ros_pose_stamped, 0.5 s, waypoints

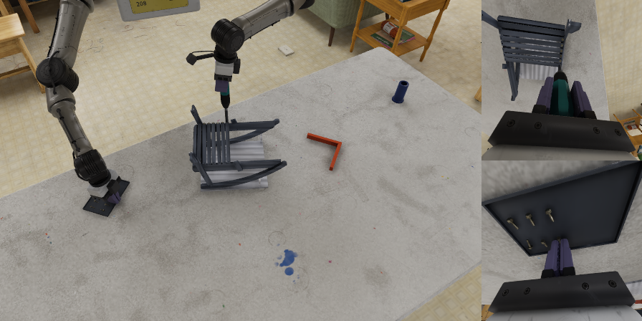R 660 -288 18, 9 12 -99, -82 58 0, 2. L 522 133 303, -5 -16 -99, -97 26 0, 30. Base. Camera 1458 -31 1064, -62 14 -77, 25 97 -2
right_pose: {position: {x: 0.6600, y: -0.2884, z: 0.0182}, orientation: {x: -0.457, y: 0.886, z: 0.032, w: 0.067}}
right_gripper: {position: 0.0021}
left_pose: {position: {x: 0.5215, y: 0.1327, z: 0.3027}, orientation: {x: 0.608, y: -0.790, z: 0.048, w: 0.066}}
left_gripper: {position: 0.0299}
base: {forward: 0.0000, left: 0.0000, turn_left: 0.000}

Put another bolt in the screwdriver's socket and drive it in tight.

right_pose: {position: {x: 0.6598, y: -0.2883, z: 0.0182}, orientation: {x: -0.454, y: 0.888, z: 0.031, w: 0.067}}
right_gripper: {position: 0.0043}
left_pose: {position: {x: 0.5215, y: 0.1333, z: 0.3017}, orientation: {x: 0.608, y: -0.790, z: 0.049, w: 0.066}}
left_gripper: {position: 0.0002}
base: {forward: 0.0006, left: 0.0001, turn_left: 0.001}
